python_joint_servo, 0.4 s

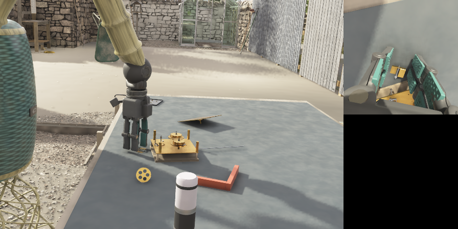R joints 152 2 24 129 -25 -29 71, 538 -52 26, -1 0 -100, 46 89 0, 40. Torso joints 429. Camera 634 -1193 428, 1 97 -26, 100 0 5
arm.servo_j([2.659, 0.026, 0.419, 2.246, -0.444, -0.504, 1.238])
arm.gripper.move(0.040)
torso.move(0.429)

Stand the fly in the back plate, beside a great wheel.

arm.servo_j([2.654, 0.020, 0.416, 2.247, -0.445, -0.492, 1.240])
